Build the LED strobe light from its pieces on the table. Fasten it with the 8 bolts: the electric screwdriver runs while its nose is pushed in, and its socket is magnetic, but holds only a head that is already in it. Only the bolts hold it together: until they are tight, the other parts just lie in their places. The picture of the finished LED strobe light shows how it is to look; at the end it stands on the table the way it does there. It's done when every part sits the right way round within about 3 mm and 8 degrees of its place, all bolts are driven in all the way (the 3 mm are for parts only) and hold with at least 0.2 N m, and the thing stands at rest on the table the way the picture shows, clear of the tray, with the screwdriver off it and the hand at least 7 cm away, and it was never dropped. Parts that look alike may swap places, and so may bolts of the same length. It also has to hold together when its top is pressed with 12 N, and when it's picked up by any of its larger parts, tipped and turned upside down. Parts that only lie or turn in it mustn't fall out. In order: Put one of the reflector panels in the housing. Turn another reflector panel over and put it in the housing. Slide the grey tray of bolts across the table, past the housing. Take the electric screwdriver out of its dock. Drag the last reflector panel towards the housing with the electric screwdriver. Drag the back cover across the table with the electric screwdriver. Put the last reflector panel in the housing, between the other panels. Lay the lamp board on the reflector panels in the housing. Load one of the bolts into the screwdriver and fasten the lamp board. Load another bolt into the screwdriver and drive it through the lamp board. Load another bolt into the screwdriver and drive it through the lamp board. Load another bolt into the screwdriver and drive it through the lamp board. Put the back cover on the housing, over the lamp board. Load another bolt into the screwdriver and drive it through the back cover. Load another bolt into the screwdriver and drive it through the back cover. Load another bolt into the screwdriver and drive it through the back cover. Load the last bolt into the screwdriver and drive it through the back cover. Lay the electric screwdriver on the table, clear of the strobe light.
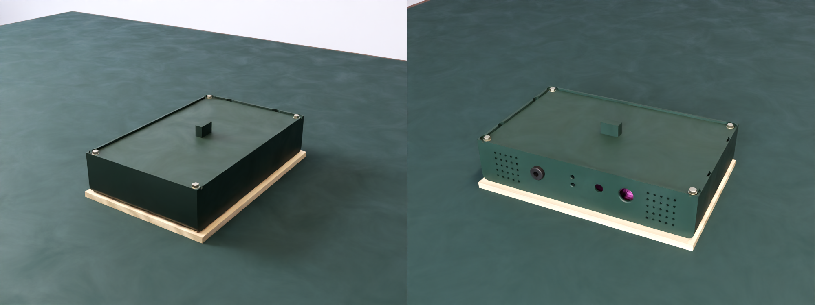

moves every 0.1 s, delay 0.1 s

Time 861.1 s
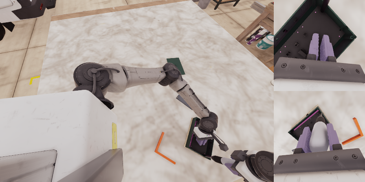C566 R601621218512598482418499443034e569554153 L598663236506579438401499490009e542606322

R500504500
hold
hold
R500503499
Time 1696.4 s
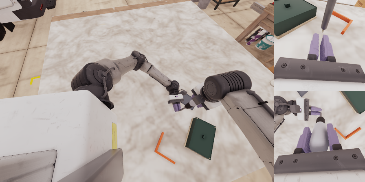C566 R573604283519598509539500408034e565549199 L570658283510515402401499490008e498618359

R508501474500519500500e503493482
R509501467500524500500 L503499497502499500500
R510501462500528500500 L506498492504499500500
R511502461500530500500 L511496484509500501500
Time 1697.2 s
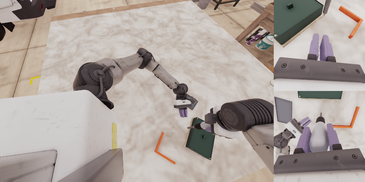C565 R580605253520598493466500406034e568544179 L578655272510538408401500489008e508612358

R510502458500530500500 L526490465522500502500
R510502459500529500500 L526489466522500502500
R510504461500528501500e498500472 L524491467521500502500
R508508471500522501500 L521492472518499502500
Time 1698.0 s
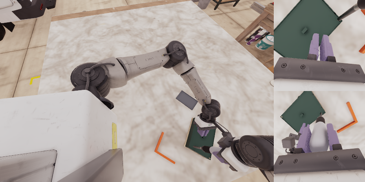C566 R585612229512598482417500444034e568546160 L595649248506578438401500490008e543584335

hold
hold
hold
hold
hold
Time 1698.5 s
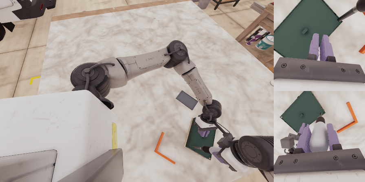C566 R585612229512598482417500444034e568547160 L595648248506578438401500490008e543583334

hold
hold
hold
hold
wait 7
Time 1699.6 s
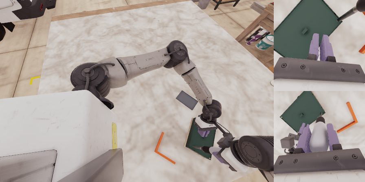C566 R585612229512598482417500444034e568546160 L595648248506578438401500490008e543583334

hold
hold
hold
hold
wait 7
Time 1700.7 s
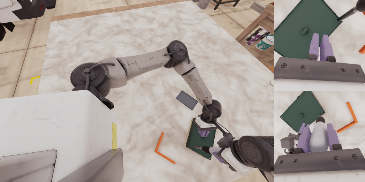C566 R585612229512598482417500444034e568546160 L595648248506578438401500490008e543583334

hold
hold
hold
hold
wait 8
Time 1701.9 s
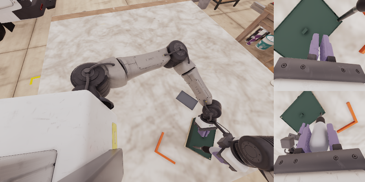C566 R585612229512598482417500444034e568546160 L595648248506578438401500490008e543583334

hold
hold
hold
hold
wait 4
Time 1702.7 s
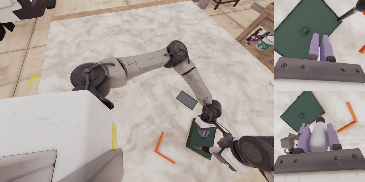C566 R585612229512598482417500444034e568546160 L595648248506578438401500490008e543583334

hold
hold
hold
hold
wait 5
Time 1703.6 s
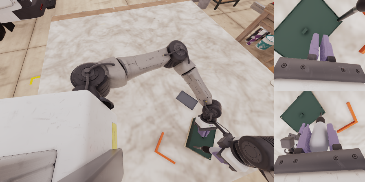C566 R585612229512598482417500444034e568546160 L595648248506578438401500490008e543583334

hold
hold
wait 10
R498500499 L500500499
R494502498 L500501496
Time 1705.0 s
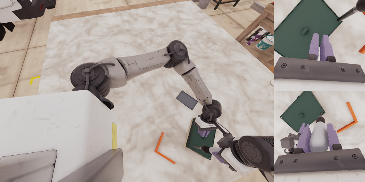C566 R585612229512598482417500444034e568546160 L595648248506578438401500490008e543583334

R492504497 L500504491
R493505497 L501507485
R496505498 L501511482501500501500
R498504500 L501516481
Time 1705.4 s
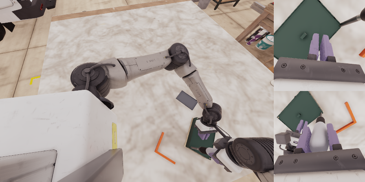C566 R582614228512598482418500443034e568547159 L595651243506578438401500490008e545584332

R500503501 L501518485
R500502501 L500517492
R500502501 L500513497
R500502500 L500507500
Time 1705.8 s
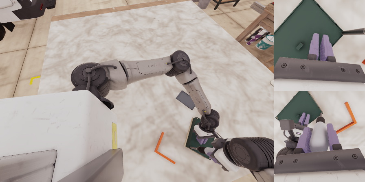C566 R582616228512598482417500444034e568548159 L595658238505579439401499490008e547589325

R500501500 L501503500
R500500500
R500500500 L500500500
hold
